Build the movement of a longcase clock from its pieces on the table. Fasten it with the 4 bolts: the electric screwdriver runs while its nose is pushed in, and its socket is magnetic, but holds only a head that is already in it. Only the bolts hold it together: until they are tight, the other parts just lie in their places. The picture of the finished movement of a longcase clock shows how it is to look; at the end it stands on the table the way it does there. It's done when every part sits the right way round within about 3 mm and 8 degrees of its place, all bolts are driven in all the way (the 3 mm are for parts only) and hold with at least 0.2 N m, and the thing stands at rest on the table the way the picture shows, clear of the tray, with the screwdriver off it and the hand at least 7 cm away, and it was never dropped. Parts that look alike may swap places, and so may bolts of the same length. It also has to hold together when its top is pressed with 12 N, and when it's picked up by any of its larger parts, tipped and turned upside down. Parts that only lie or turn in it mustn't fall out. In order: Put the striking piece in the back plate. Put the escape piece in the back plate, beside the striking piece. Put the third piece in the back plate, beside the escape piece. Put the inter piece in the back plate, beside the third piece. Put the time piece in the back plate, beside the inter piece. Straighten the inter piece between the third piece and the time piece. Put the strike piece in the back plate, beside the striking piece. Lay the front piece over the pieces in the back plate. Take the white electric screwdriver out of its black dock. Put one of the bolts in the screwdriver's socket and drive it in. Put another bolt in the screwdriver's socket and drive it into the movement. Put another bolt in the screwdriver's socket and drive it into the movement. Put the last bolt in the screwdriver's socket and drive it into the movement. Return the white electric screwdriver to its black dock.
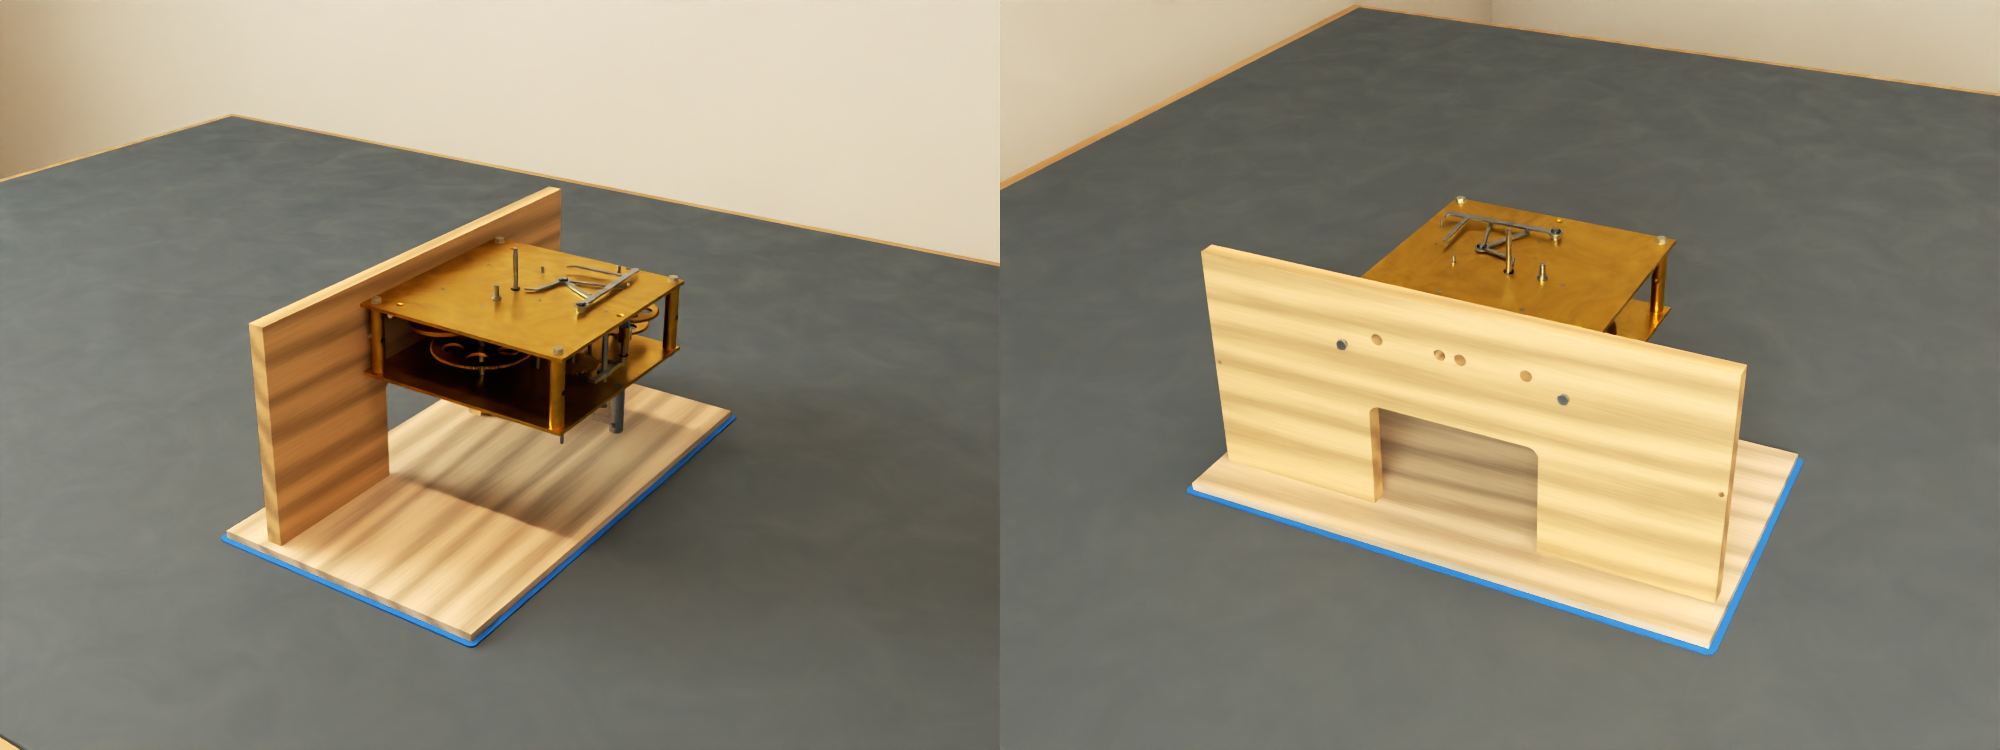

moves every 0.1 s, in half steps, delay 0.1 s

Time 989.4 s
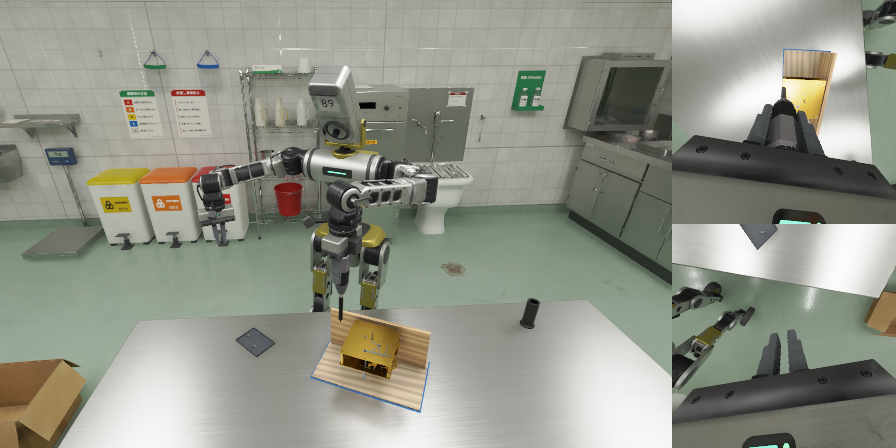C527 R398657523501600501410501456011e383622590 L502634435497600499551502586032e557591482

L505540501
L507554503500498500500
L505554504
L501546502
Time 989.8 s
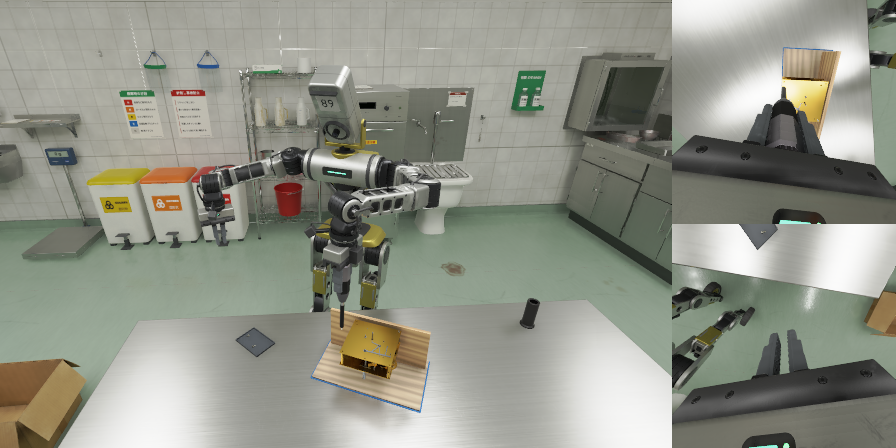C527 R398657523501600501410501456011e383622590 L503642436497600499551502586032e560595481

L500536500
L502528499
L500518500
hold
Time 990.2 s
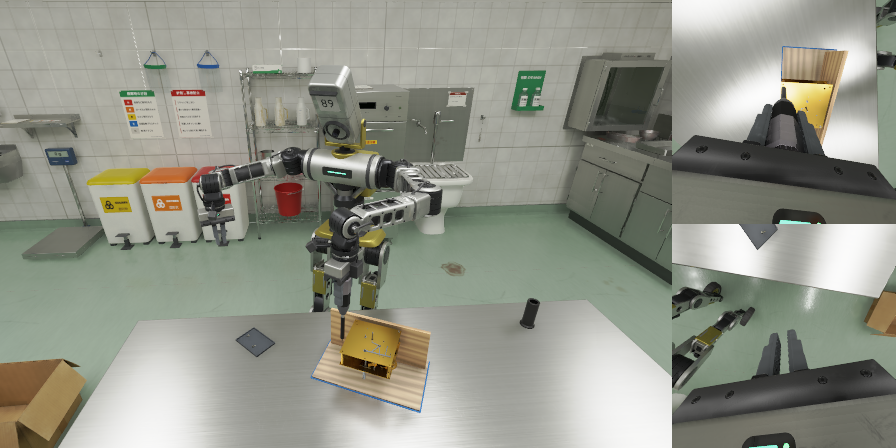C527 R398657523501600501410501456011e383622590 L503651436497600499551502586032e561600481

hold
hold
L500498500
hold
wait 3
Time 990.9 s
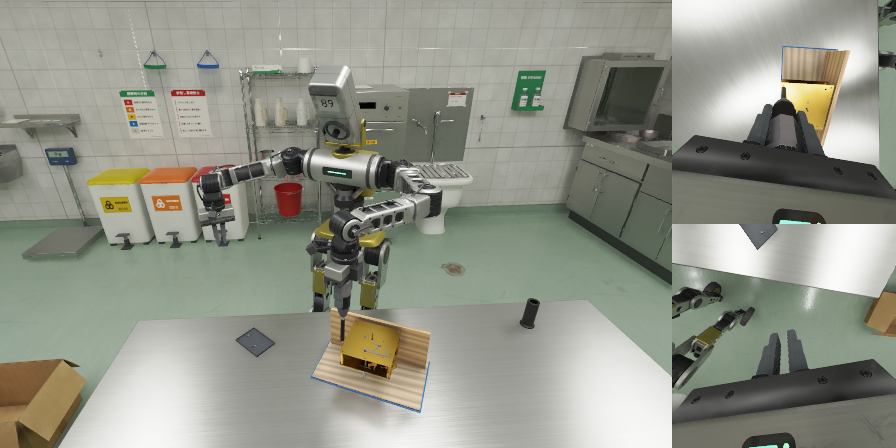C527 R398657523501600501410501456011e383622590 L503652436497600499551502586032e561600481

hold
hold
hold
hold
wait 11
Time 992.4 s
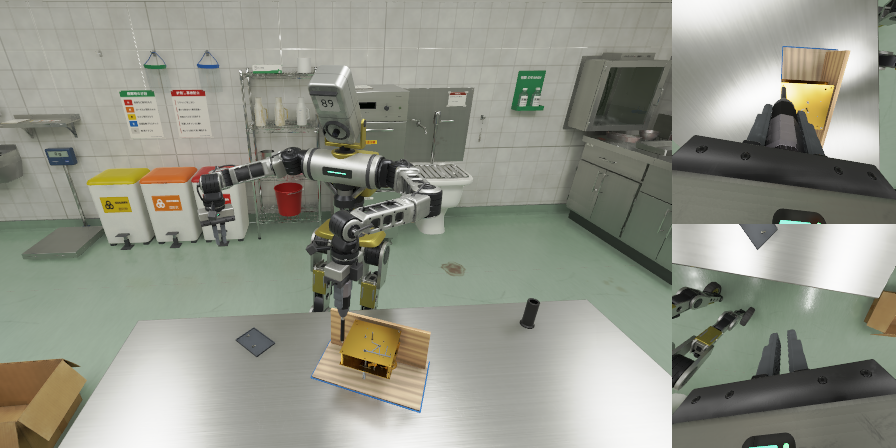C527 R398657523501600501410501456011e383622590 L503652436497600499551502586032e561600481

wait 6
L500502500
L499512498
L501520497
L501520497
L502516499e500502500
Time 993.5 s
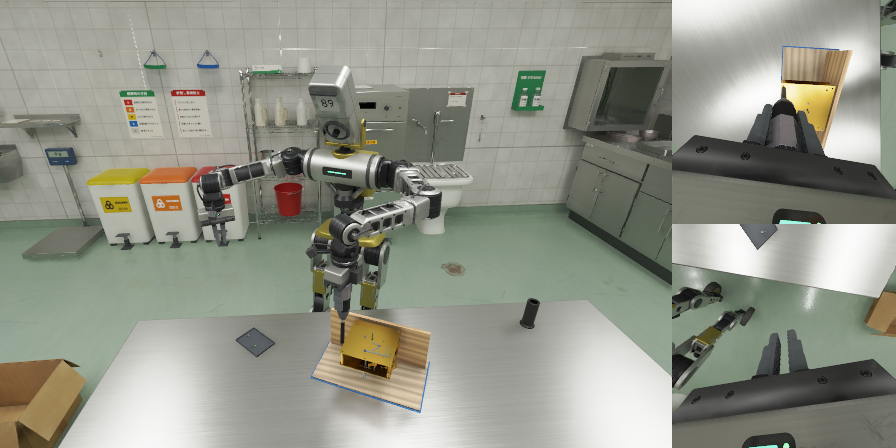C527 R398657523501600501410501456011e383622590 L503655435497600499551502586032e561602481

L500516500
L499512498
L500508500
L500506500
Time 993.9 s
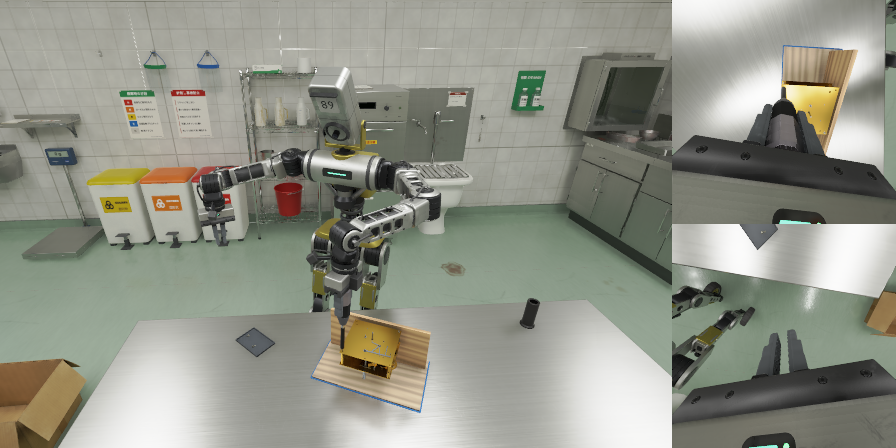C527 R398657523501600501410501456011e383623590 L503659435497600499551502586032e561603481

hold
L500502500
L500504500
hold
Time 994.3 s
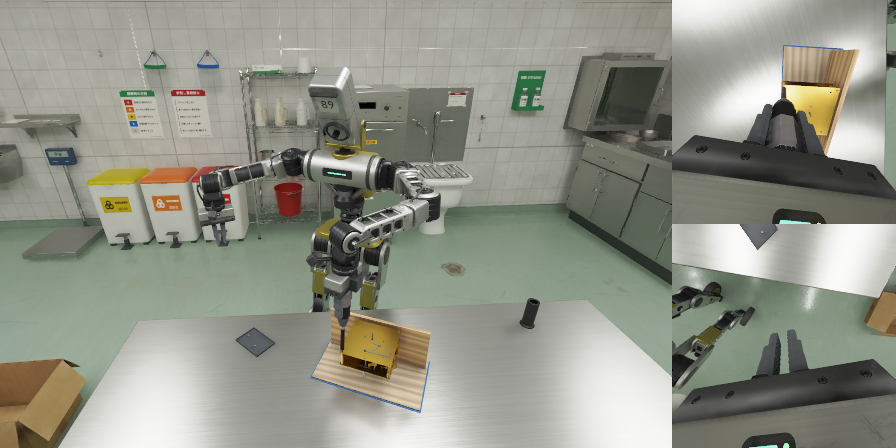C527 R398657523501600501410501456011e383623590 L503660435497600499551502586032e561603481

L502506499
hold
hold
L501506502
hold
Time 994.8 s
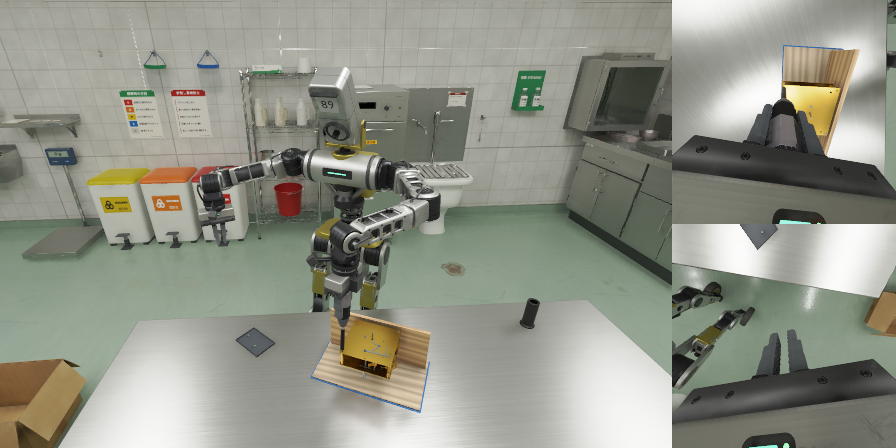C527 R398657523501600500410501456011e383623590 L503660435497600499551502586032e561604481

hold
L502510499
hold
hold
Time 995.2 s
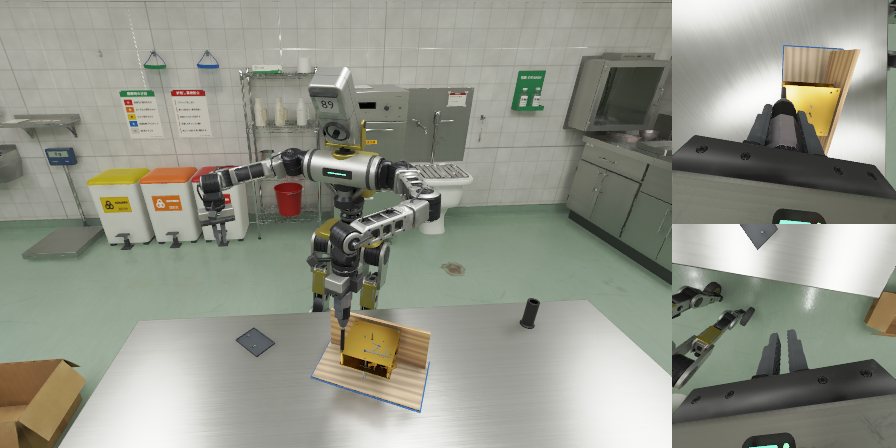C527 R398657523501600500410501456011e383623590 L503660435497600499551502586032e561604481

hold
hold
hold
hold
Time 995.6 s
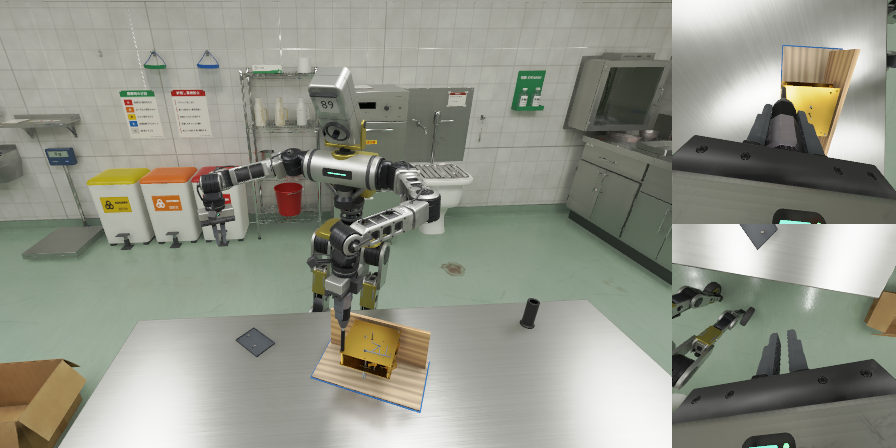C527 R398657523501600501410501456011e383623590 L503661435497600500551502586032e561604481

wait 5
L499502498
L499504498
L499508498
L499510498
L499510498
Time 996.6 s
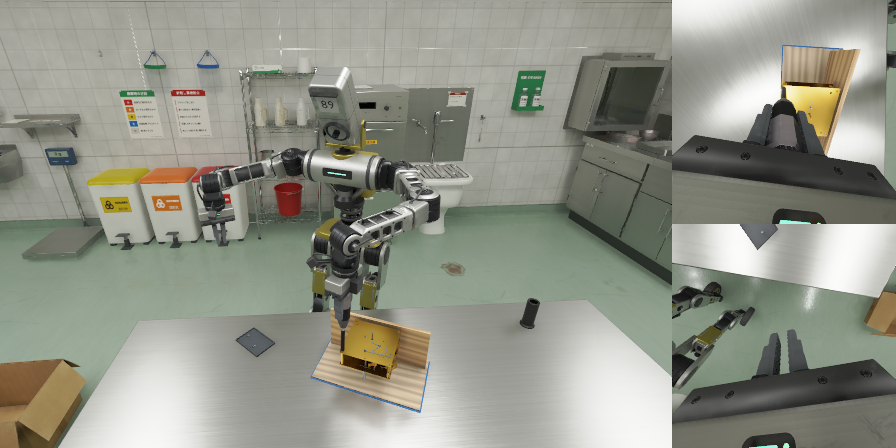C527 R398657523501600500410501456011e383623590 L503661435497600500551501586032e561604481

L501512497
L501512497
L501512497
L501514497
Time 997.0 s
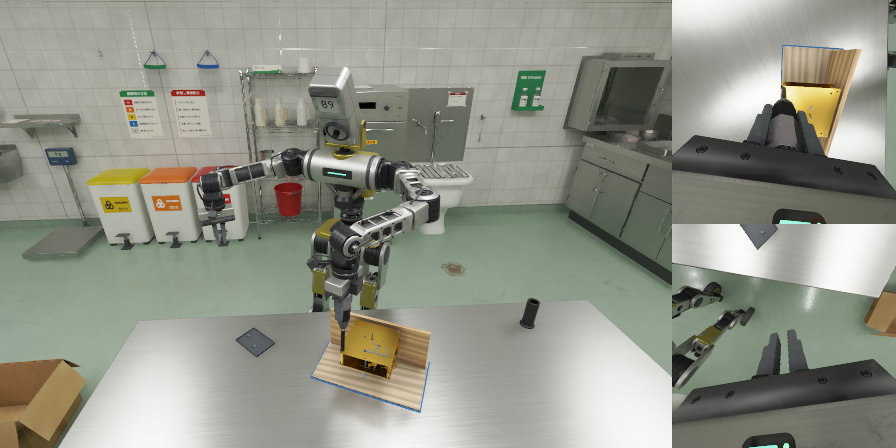C527 R398657523501600500410501456011e383623590 L503662435497600500551501586032e560605481

L501514497
hold
L501516497
L501518497
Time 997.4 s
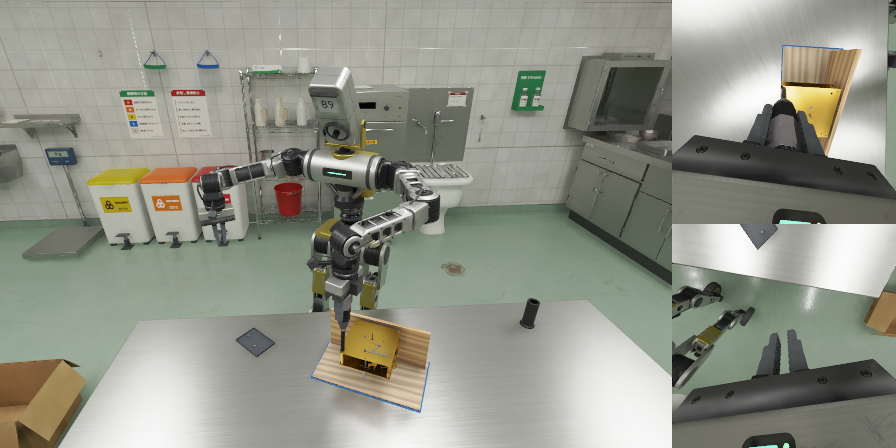C527 R398657523501600500410501456011e383623590 L503662435497600500551501586032e560605481

hold
L499520498
hold
L502522499
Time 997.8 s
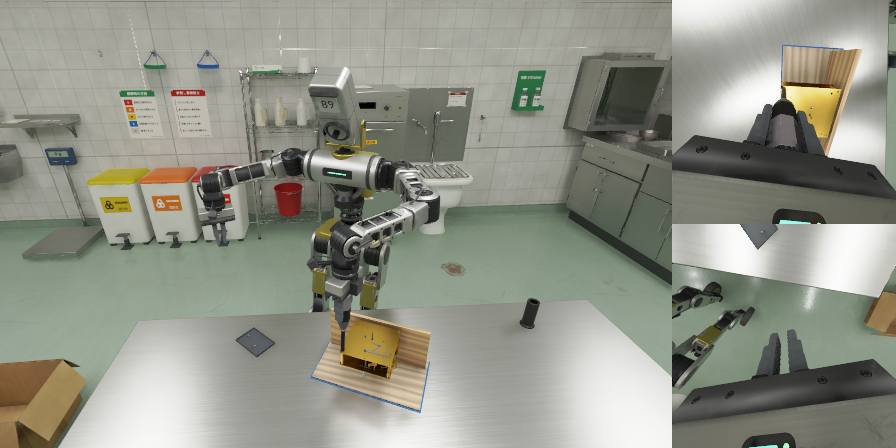C527 R398657523500600500410501456011e383623590 L503662435497600500551502586032e560605481

L501522497
L501522497
hold
hold
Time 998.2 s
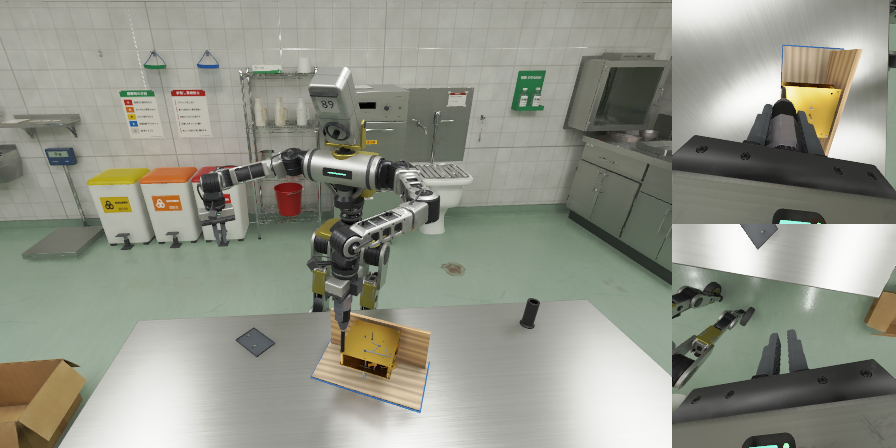C527 R398657523500600500410501456011e383623590 L503663435497600500551502586032e560605481

hold
hold
hold
hold
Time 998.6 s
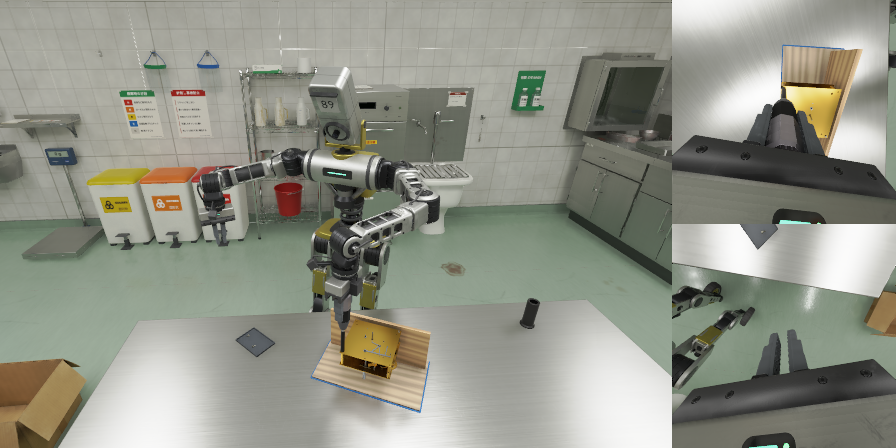C527 R398657523501600500410501456011e383623590 L503663435497600500551502586032e560605481

hold
hold
hold
hold
